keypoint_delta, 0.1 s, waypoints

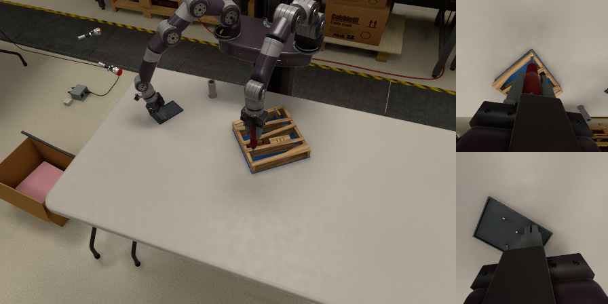R -381 1354 1310, 29 96 -5, -16 0 -99, 2. L 57 1117 974, -1 100 -2, -85 0 52, 34. Base. Camera 1372, -3 78 62, 100 4 0

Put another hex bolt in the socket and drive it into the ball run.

R501496500498501495499501503 L492501509507500493491500504 B500501500
